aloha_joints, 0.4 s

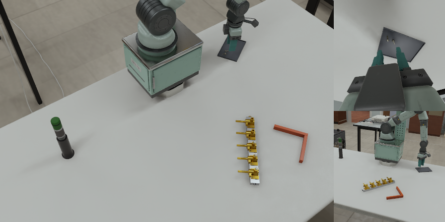R joints -83 48 1 124 -3 8 -153, 39 351 61, 0 1 -100, -87 49 1, 38. Camera 962 -648 1276, -50 35 -79, 57 82 0
[-1.457, 0.831, 0.013, 2.161, -0.060, 0.140, -2.673, 0.41]

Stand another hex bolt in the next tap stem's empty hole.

[-1.477, 0.889, 0.046, 2.128, -0.301, 0.129, -2.627, 0.41]
